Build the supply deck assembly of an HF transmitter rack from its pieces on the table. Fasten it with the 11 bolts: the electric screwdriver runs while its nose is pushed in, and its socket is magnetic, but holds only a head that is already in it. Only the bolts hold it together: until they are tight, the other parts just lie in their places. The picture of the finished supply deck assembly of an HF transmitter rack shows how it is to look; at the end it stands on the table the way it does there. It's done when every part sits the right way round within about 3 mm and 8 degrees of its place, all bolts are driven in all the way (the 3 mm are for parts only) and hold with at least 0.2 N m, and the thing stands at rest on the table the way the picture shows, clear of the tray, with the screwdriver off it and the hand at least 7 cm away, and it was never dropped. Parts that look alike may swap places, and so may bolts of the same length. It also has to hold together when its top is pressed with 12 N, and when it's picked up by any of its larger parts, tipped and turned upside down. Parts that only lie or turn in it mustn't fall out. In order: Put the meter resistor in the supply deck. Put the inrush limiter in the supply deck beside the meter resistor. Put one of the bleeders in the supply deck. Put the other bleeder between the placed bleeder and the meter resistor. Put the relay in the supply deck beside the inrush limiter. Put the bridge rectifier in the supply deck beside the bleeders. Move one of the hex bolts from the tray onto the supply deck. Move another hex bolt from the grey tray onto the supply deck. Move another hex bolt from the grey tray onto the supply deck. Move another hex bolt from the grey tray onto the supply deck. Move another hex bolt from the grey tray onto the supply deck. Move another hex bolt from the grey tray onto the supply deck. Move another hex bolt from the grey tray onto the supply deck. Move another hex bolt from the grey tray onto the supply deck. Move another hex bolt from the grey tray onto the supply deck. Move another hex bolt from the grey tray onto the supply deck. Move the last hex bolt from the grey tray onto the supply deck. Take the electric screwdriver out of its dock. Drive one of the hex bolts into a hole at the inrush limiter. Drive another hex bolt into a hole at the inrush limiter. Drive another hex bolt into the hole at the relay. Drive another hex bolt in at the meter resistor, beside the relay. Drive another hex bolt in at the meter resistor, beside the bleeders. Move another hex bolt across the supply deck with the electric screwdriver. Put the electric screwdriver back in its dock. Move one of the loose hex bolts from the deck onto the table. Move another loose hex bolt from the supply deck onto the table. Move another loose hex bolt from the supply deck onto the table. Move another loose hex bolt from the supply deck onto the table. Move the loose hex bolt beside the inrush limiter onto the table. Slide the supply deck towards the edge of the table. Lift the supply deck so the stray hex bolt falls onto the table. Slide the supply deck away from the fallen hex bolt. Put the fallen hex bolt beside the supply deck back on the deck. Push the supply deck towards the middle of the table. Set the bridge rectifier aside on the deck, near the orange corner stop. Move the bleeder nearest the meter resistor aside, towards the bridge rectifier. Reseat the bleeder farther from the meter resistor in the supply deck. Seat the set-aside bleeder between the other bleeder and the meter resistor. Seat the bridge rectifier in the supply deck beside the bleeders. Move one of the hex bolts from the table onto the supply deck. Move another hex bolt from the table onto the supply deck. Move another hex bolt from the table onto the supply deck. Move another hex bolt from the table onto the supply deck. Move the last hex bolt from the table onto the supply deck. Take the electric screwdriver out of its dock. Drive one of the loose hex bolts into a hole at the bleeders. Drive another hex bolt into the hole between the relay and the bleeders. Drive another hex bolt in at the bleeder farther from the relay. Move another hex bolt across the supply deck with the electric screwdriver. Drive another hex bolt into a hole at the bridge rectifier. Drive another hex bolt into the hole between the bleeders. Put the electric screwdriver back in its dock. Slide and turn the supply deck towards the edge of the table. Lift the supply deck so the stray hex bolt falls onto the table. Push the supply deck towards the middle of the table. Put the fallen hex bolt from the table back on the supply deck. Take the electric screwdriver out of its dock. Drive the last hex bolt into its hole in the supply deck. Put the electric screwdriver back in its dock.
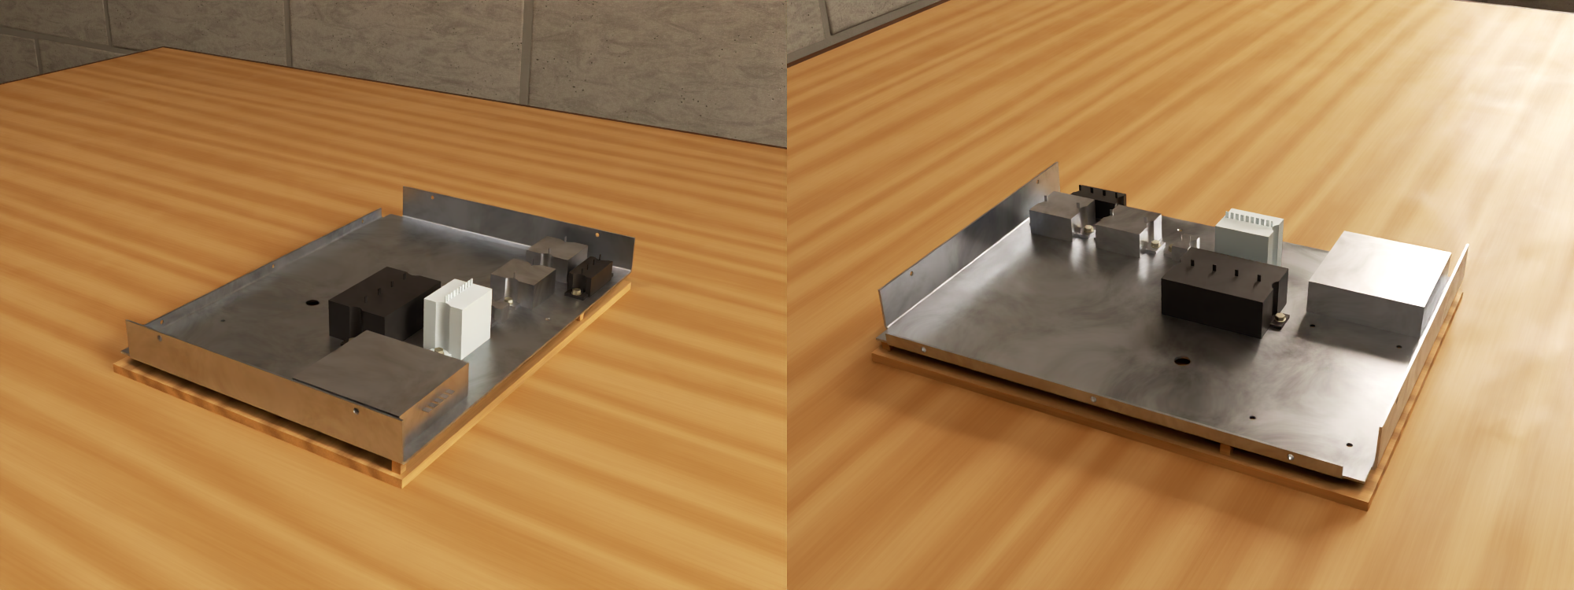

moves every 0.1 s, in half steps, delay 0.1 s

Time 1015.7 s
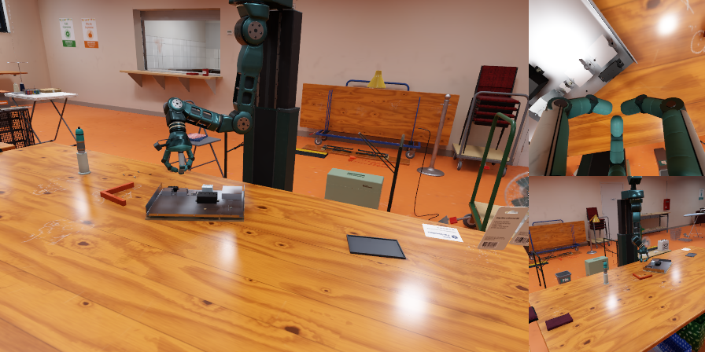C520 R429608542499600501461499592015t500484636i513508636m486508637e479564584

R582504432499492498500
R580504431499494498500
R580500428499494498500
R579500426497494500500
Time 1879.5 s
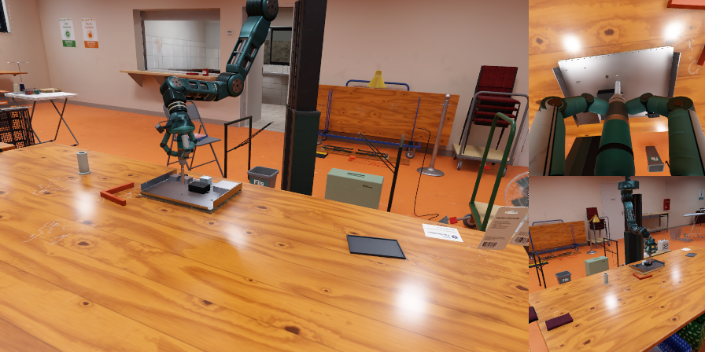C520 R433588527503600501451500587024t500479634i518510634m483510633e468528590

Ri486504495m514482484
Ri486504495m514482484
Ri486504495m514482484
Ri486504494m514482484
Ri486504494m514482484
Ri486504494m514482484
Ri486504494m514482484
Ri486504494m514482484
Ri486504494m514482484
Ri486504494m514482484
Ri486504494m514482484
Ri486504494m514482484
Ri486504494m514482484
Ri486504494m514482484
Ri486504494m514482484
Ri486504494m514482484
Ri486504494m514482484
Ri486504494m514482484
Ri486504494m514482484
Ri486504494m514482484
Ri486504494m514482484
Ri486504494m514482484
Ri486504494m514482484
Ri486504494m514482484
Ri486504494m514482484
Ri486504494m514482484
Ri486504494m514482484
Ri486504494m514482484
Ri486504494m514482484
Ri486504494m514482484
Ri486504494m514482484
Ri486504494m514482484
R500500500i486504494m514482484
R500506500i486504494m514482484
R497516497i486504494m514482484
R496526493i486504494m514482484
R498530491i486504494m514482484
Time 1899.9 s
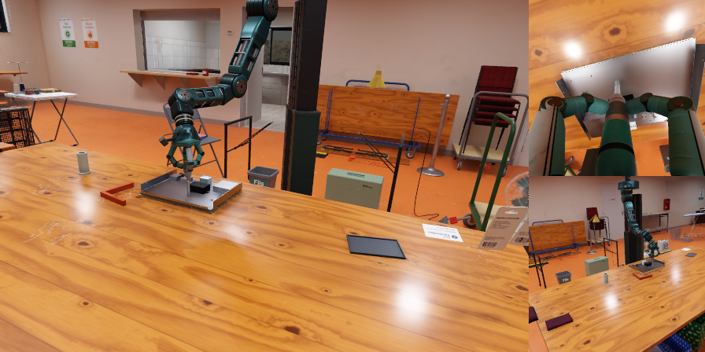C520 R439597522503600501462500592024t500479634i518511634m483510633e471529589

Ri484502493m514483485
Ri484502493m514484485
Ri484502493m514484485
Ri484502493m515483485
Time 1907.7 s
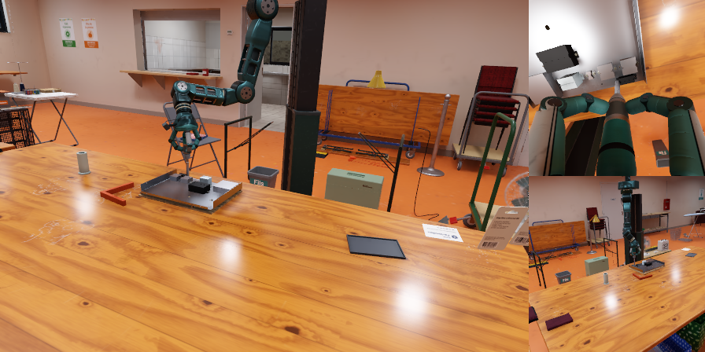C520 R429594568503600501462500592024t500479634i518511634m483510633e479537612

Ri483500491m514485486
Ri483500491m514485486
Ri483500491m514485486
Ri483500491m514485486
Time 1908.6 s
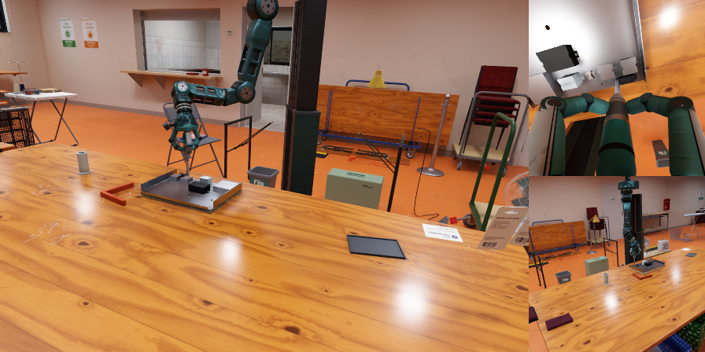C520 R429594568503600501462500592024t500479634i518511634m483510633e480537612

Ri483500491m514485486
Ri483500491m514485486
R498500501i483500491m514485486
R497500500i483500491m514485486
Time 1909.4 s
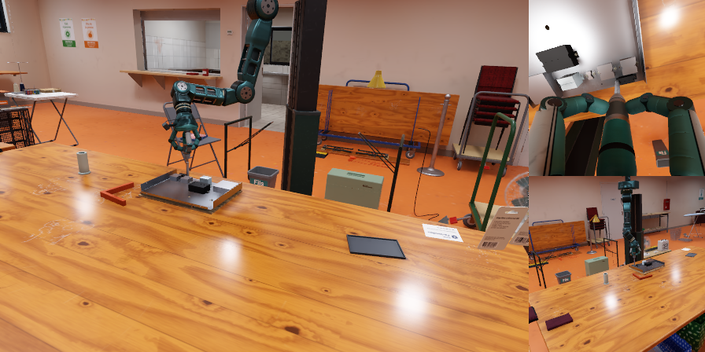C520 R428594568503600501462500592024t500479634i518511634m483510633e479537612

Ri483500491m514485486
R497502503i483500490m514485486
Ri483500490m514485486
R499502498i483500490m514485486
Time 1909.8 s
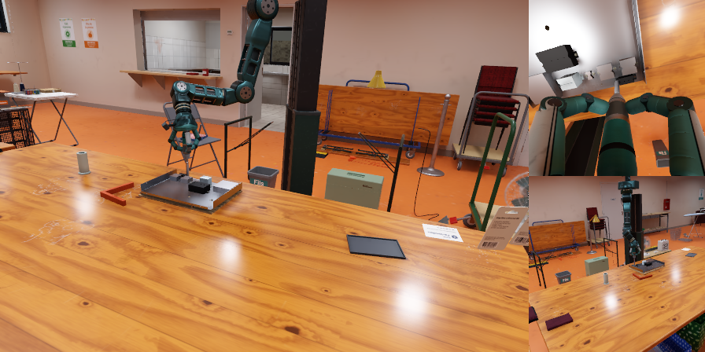C520 R428594568503600501462500592024t500479634i518511634m483510633e479537612

R502504499i483500490m514485486
R502504499i483500490m514485486
R502506499i483500490m514485486
Ri483500490m514485486
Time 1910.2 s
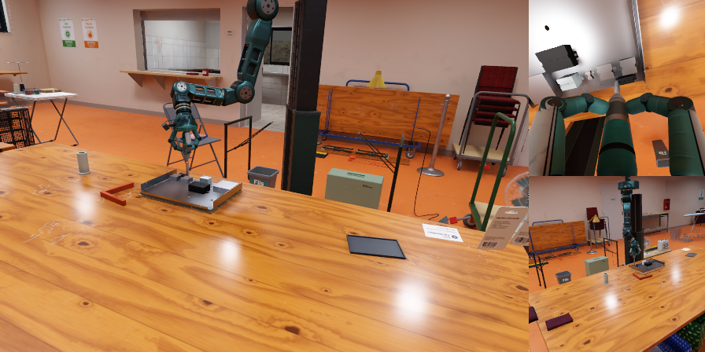C520 R428594568503600501462500592024t500479634i518511634m483510633e479537612

Ri483500490m514485486
R500506500i483500490m514485486
Ri483500490m514485486
Ri483500490m514485486
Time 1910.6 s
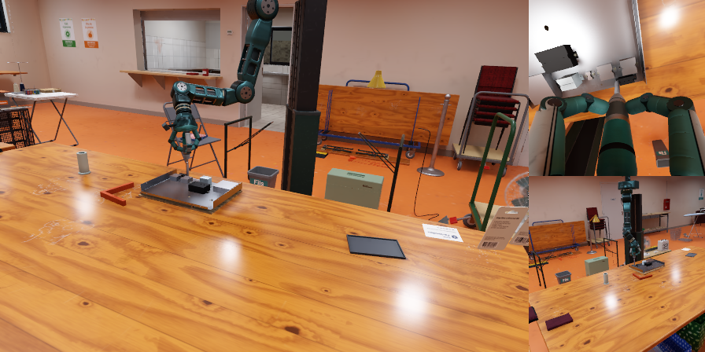C520 R428595568503600501462500592024t500479634i518511634m483510633e479537612

Ri483499490m514485486
Ri483499490m514485486
Ri483499490m514485486
Ri483499490m514485486
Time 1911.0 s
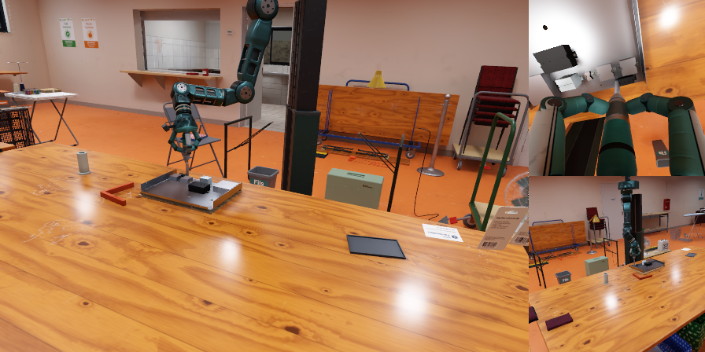C520 R428595568503600501462500592024t500479634i518511634m483510633e479537612

Ri483499490m514485486
Ri483499490m514485486
Ri483499490m514485486
Ri483499490m514485486
Ri483499490m514485486
Ri483499490m514485486
Ri483499490m514485486
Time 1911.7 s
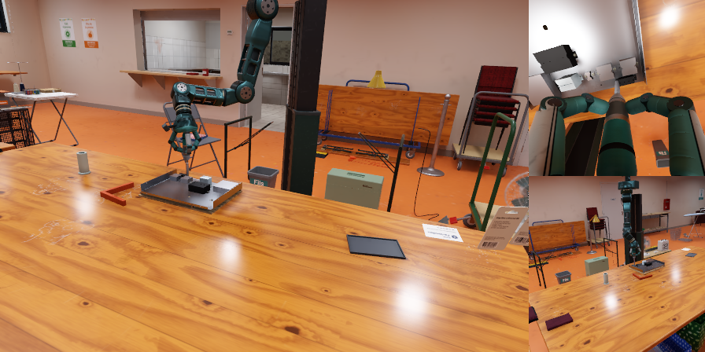C520 R428595568503600501462500592024t500479634i518511634m483510633e479537612

Ri483499490m514485486
Ri482499490m514485486
Ri482499490m514485487
Ri482499490m513485487
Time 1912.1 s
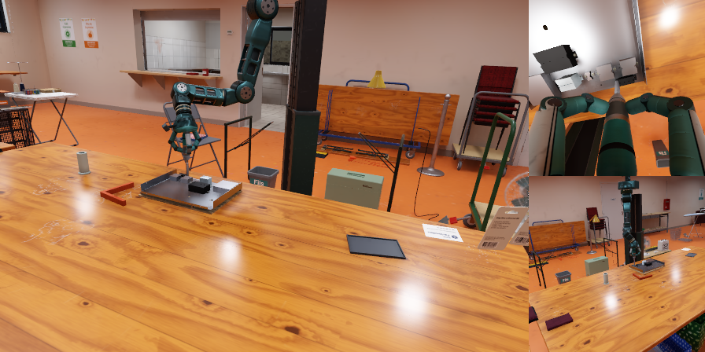C520 R428595568503600501462500592024t500479634i518511634m483510633e479537612

Ri482499490m513485487
Ri482499490m513485487
Ri482499490m513485487
Ri482499490m513485487
Ri482499490m513485487
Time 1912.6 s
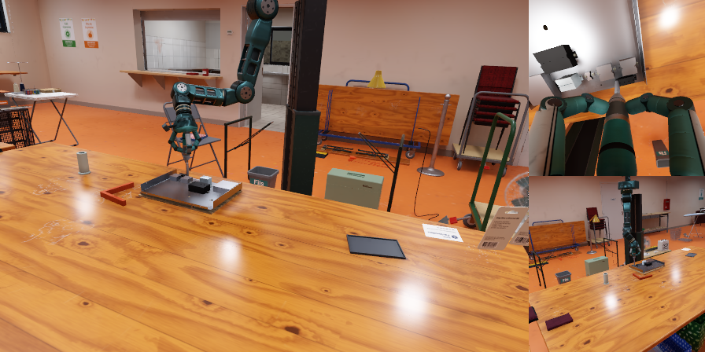C520 R428595568503600501462500592024t500479634i518511634m483510633e479537612

Rt500510494i482499490m513485487
Ri482499490m513485487
Ri482499490m513485487
Ri482499490m513485487
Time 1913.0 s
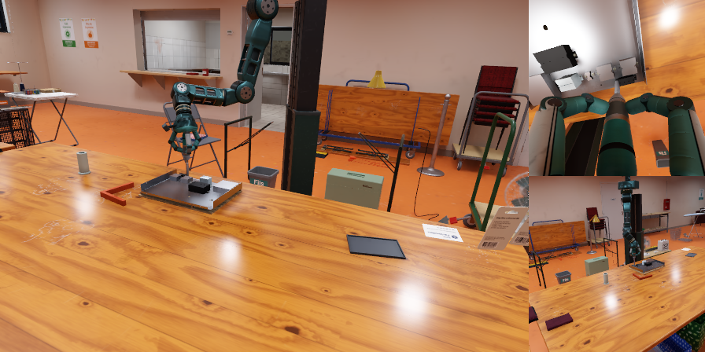C520 R428595568503600501462500592024t500479634i518511634m483510633e479537612

Ri482499490m513485487
Ri482499490m513485487
Ri482499490m513485487
Ri482499490m513485487
Ri482499490m513486487
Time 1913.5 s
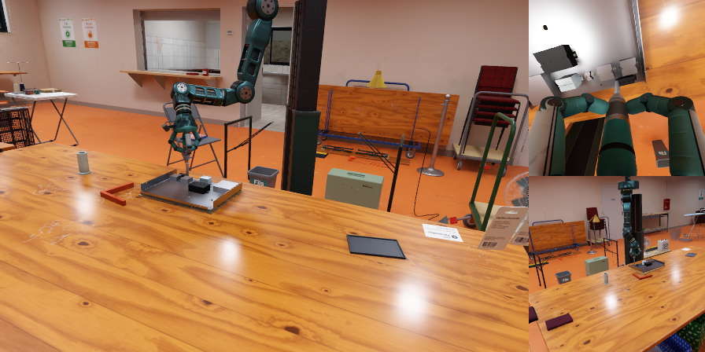C520 R428595568503600501462500592024t500479634i518511634m483510633e479537612

Ri482499490m513486487
Ri482499490m513486487
Ri482499490m513486487
Ri482499490m513486487
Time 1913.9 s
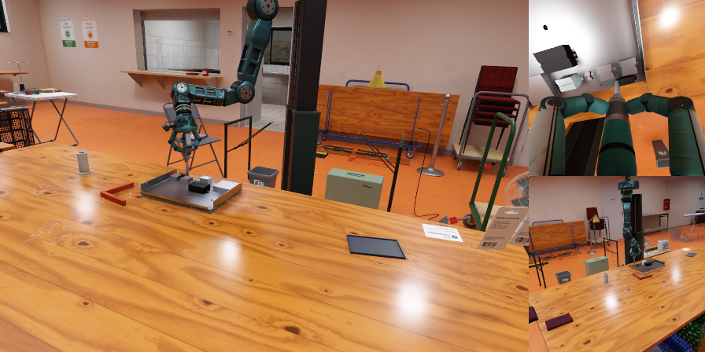C520 R428595568503600501462500592024t500479634i518511634m483510633e479537612

Ri482499490m513486487
Ri482499490m513486487
Ri482499490m513486487
Ri482499490m513486487
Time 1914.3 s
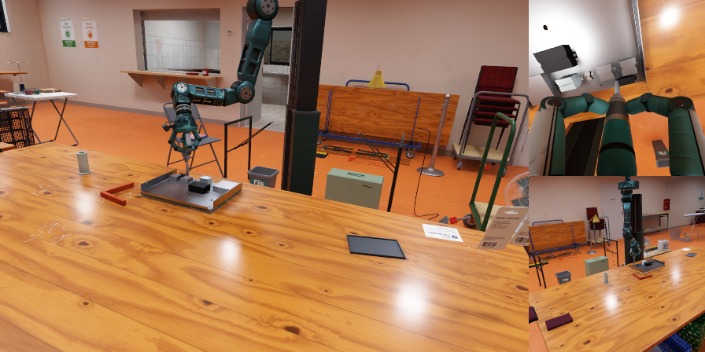C520 R428595568503600501462500592024t500479634i518511634m483510633e479537612

Ri482499490m513486487
Ri482499490m513486487
R502500499i482499490m513486487
R503498497i482499489m513486487
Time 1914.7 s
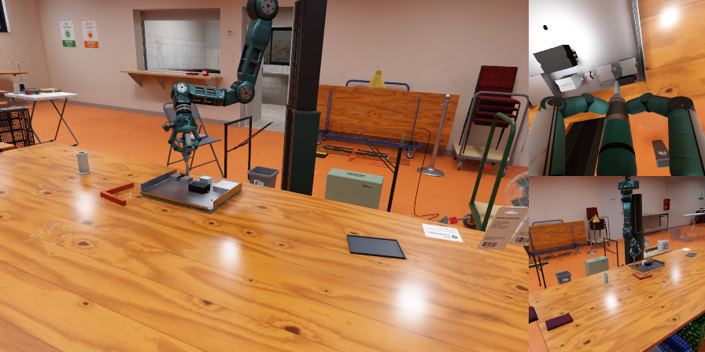C520 R428595568503600501462500592024t500479634i518511634m483510633e479537612

R506498498i482499489m513486487
Ri482499490m513486487
Ri482499490m513486487
R498498504i482499490m513486487
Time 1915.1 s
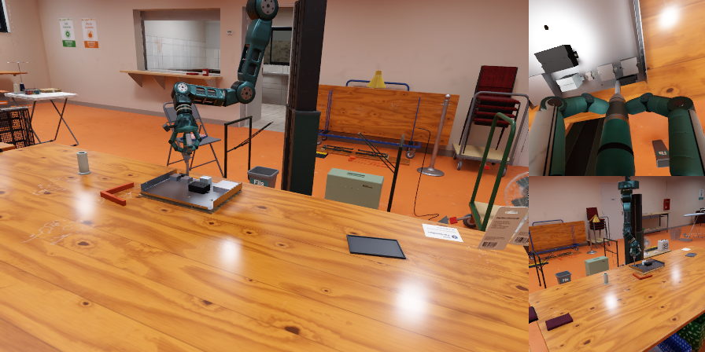C520 R429595567503600501462500592024t500479635i518511634m483510633e480537612

R495498507i482499490m513486487
R494500502i482499490m513486487
R496500495i482499490m513486487
R501500494i482499490m513486487
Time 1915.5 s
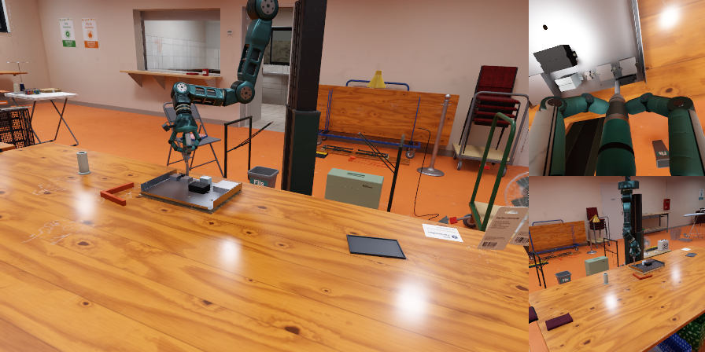C520 R428595568503600501462500592024t500479635i518511634m483510633e479537612

R503502497i482499490m513486487
R501500502i482499490m513486487
R501502504i482499489m513486487
R498502501i482499490m513486487
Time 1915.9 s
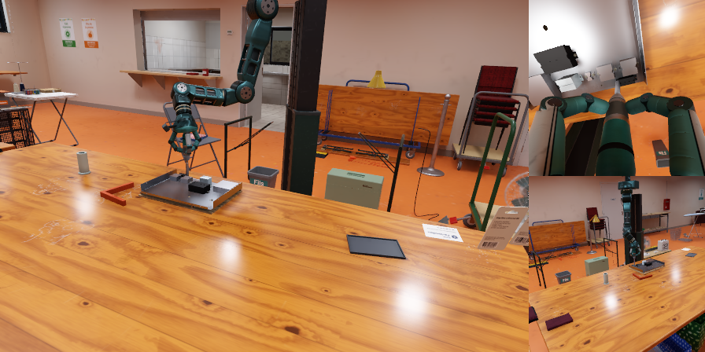C520 R428596568503600501462500592024t500479635i518511634m483510633e479537612

R497502497i482498490m513486487
R499502498i482498489m513486487
R503504500i482498489m513486487
R503506500i482498489m513486487
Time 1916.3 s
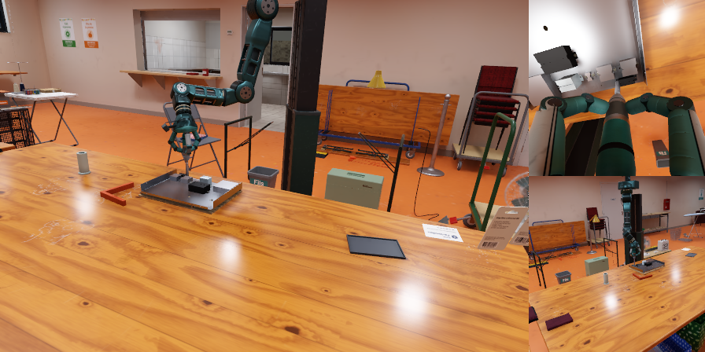C520 R428596567503600501462500592024t500479634i518511634m483510633e479537611

R501508502i482498489m513486487
R501508502i482498489m513486487
R501508502i482498490m513486488
R500508500i482498490m513486488
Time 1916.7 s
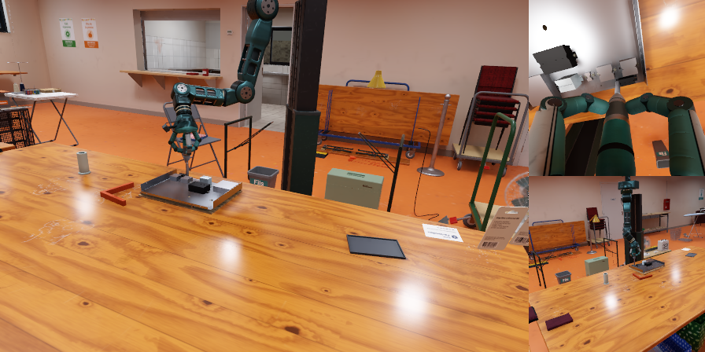C520 R428596568503600501462500592024t500479634i518511634m483510633e479537612

Ri482498490m513486488
R499506498i482498490m513486488
R500506497i482498490m513486488
Ri482498490m513486488
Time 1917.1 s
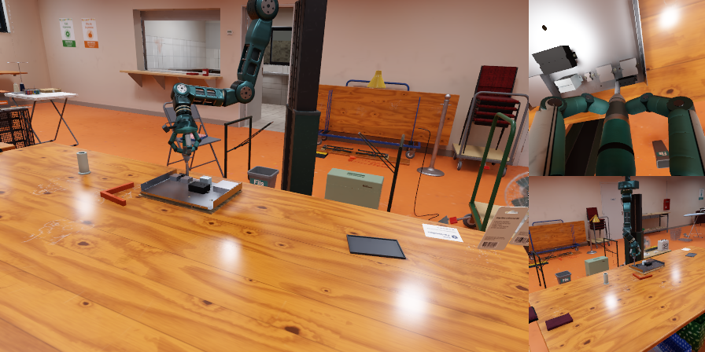C520 R428596567503600501462500592024t500479634i518511634m483510633e479537612

R502508499i482498490m513486488
R503508500i482498490m513486488
Ri482498490m513486488
R501506502i482498490m513486488
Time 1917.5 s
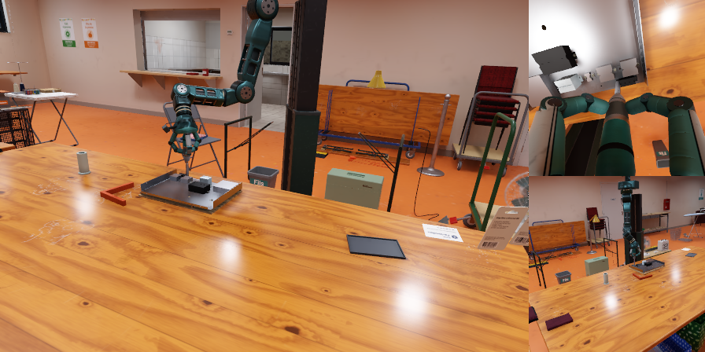C520 R428597567503600501462500592024t500479634i518511634m483510633e479537611

Ri482498490m513486488
Ri482498490m513486488
Ri482498490m513486488
Ri482498490m513486488
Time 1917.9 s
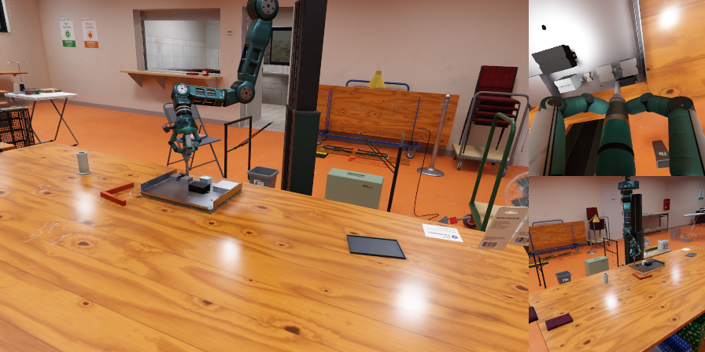C520 R428597568503600501462500592024t500479634i518511634m483510633e479537612

Ri482498490m513486488
Ri482498490m513486488
Ri482498490m513486488
Ri482498490m513486488
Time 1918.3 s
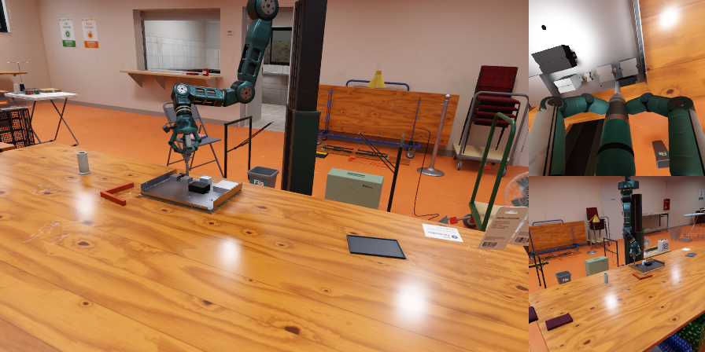C520 R428597568503600501462500592024t500479634i518511634m483510633e479537612

Ri482498490m513486488
R502504499i482498490m513486488
R500500497i482498490m513486488
R500498497i482498490m513486488
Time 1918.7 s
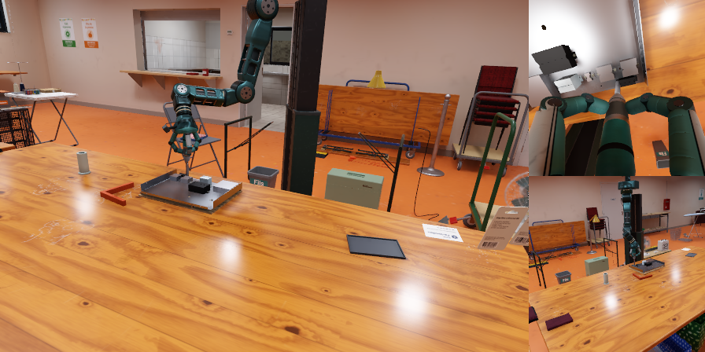C520 R428597567503600501462500592024t500479634i518511634m483510633e479537612

R500498500i482498490m513486488
Ri482498489m513486487
Ri482498489m513487487
Ri482498489m513487487
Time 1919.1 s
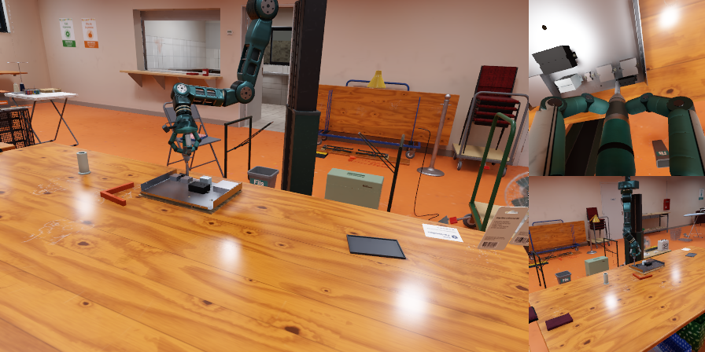C520 R428596567503600501462500592024t500479635i518511634m483510633e479537612

Ri482498489m513487487
Ri482498489m513487487
R502498499i482498489m513487487
Ri482498489m513487487
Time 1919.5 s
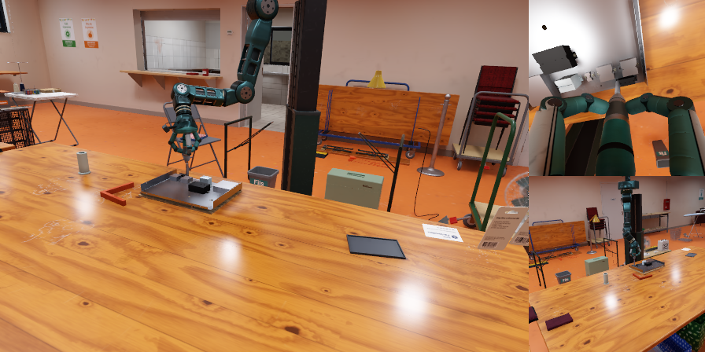C520 R428596567503600501462500592024t500479635i518511634m483510633e479537612

R500502500i482498489m513487487
R501504502i482498489m513487487
R501506502498500501500i482498489m513487488
R501510502i482498489m513487488
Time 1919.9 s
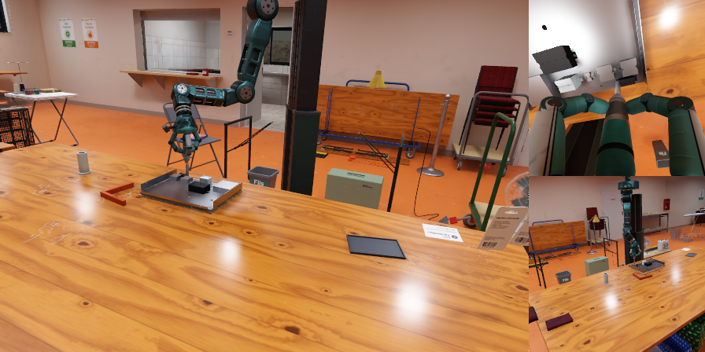C520 R428596567503600501462500592024t500479634i518511634m483510633e479537612

R500510500i482498489m513487488
R500510500498500501500i482498489m513487488
R500510500i482498489m513487488
R500510500i482498489m513487488
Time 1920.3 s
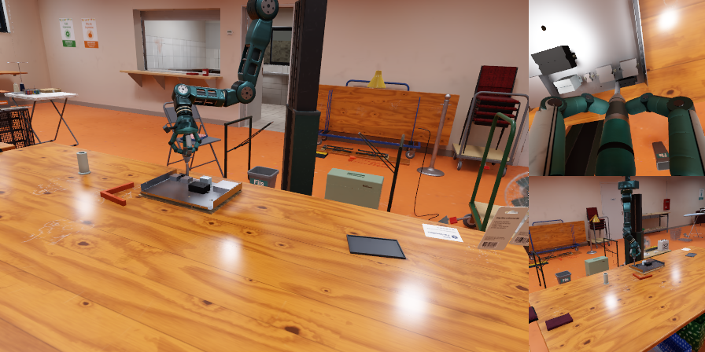C520 R428597567501600500462500592024t500479634i518511634m483510633e480537612

R500508500498500501500i482498489m513487488
R498508501i482498489m513487488
R498510501i482498489m513487488
Ri482498489m513487488
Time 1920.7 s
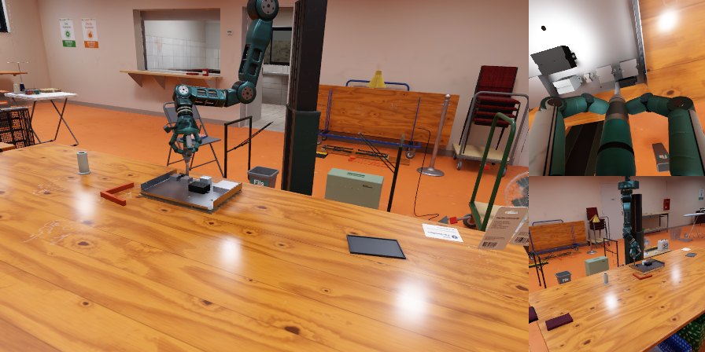C520 R429598568501600500462501592024t500479634i518511634m483510633e480537612

Ri482498490m513487489
Ri482498489m512487489
Rt500511493i482498489m512487489
Ri481498489m512487489
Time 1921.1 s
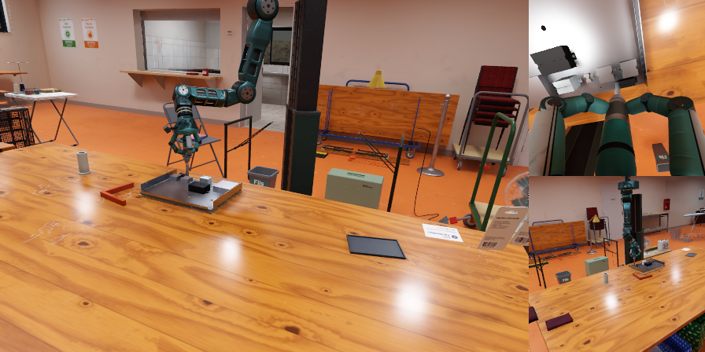C520 R428598568501600499461501592024t500479634i519511633m483510633e480537612

Ri481498489m512487489
Ri481498489m512487489
Ri481498489m512487489
R499506498i481498489m512487489
